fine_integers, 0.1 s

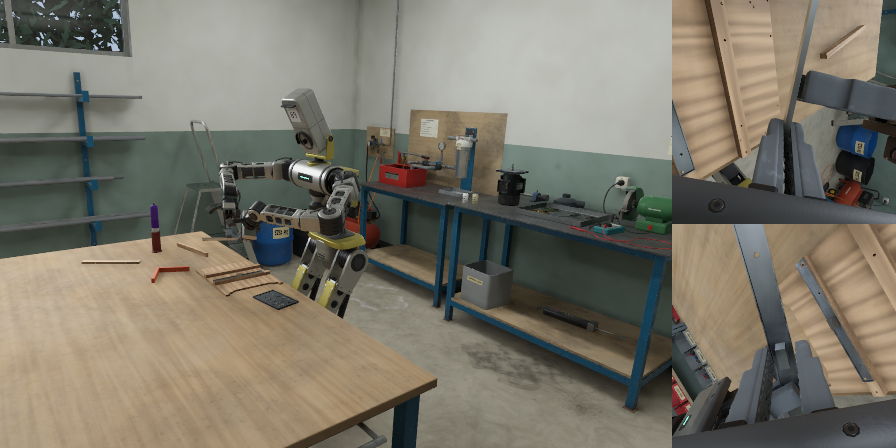R 455 -17 178, 31 64 -70, -30 -63 -71, 20. L 424 16 171, 3 -74 -67, -30 -64 71, 4. Base. Camera 1178 1722 708, -57 -79 -25, -82 58 3
45467,-1674,17777,-22996,5213,-2165,2004,42366,1594,17087,22828,-3373,1877,375,0,0,0

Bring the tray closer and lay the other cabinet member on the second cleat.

45504,-1580,17776,-22996,5213,-2165,1204,42367,1596,17105,22822,-3376,1886,145,-1,2,-2
